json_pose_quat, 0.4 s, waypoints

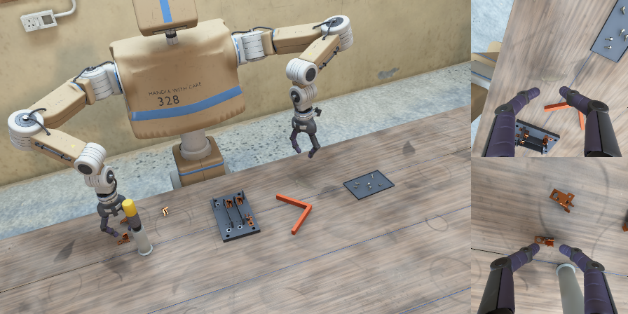R 337 -324 47, 0 0 -100, -18 98 1, 32, tips 0 -25 146, 0 24 147. L 308 341 132, 0 0 -100, 87 50 0, 32, tips 0 24 146, 0 -24 147. Base. Camera 1373 -121 1025, -78 16 -61, 29 95 -12
{"right": {"position": [0.337, -0.324, 0.047], "rotation": [0.001, 0.089, -0.996, -0.002], "gripper": 0.032, "thumb": [0.000, -0.025, 0.146], "index": [0.000, 0.024, 0.147]}, "left": {"position": [0.308, 0.341, 0.132], "rotation": [0.001, 0.502, 0.865, 0.001], "gripper": 0.032, "thumb": [0.000, 0.024, 0.146], "index": [0.000, -0.024, 0.147]}, "base": [0.000, 0.000, 0.000]}

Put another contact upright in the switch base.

{"right": {"position": [0.336, -0.325, 0.022], "rotation": [0.003, 0.067, -0.998, 0.000]}}
